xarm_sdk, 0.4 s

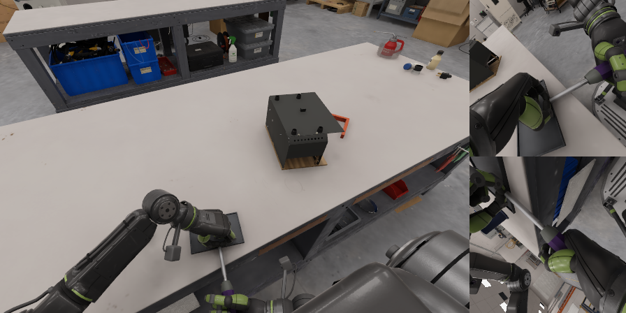R 204 -16 38, 32 86 40, 33 29 -90, 0, tips 35 64 103, 20 39 66, 5 37 67, -10 32 64, -23 35 63. L 329 -106 1, -13 -2 -99, 23 97 -5, 0, tips 17 -43 104, 19 -54 107, 7 -45 63, -10 -43 56, -22 -42 51. Base. Head -26 46. Camera 93 -38 607, 62 -31 -72, -44 -90 0
right.set_servo_cartesian([204.3, -16.5, 38.0, -66.0, -11.1, -25.5])
right.set_gripper_position(0)
right.move_thumb(34.8, 64.3, 102.5)
right.move_index(20.4, 39.2, 66.3)
right.move_middle(5.4, 37.4, 67.0)
right.move_ring(-9.5, 32.2, 63.8)
right.move_little(-23.3, 34.7, 63.4)
left.set_servo_cartesian([328.9, -106.3, 1.2, -177.3, -6.9, 166.3])
left.set_gripper_position(0)
left.move_thumb(17.2, -43.1, 103.7)
left.move_index(18.9, -54.0, 107.0)
left.move_middle(6.7, -45.1, 62.7)
left.move_ring(-10.2, -43.3, 56.0)
left.move_little(-22.0, -42.0, 51.0)
base.move(0.0, 0.0, 0.0)
head.move(-26.3, 45.9)

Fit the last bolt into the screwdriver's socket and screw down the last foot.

right.set_servo_cartesian([202.3, -15.7, 38.4, -66.1, -11.3, -25.1])
right.move_thumb(34.2, 65.0, 102.3)
right.move_index(20.6, 47.1, 57.7)
right.move_middle(4.5, 46.3, 57.9)
right.move_ring(-11.1, 42.3, 51.8)
right.move_little(-22.2, 38.9, 45.4)
left.set_servo_cartesian([327.7, -104.1, -2.6, -177.6, -7.0, 166.2])
left.move_thumb(18.2, -45.6, 103.0)
left.move_index(19.9, -48.6, 104.4)
left.move_middle(6.6, -45.2, 63.2)
left.move_ring(-10.4, -42.6, 56.3)
left.move_little(-21.6, -42.1, 51.0)
base.move(-0.2, 0.1, 0.0)
head.move(-26.1, 46.0)
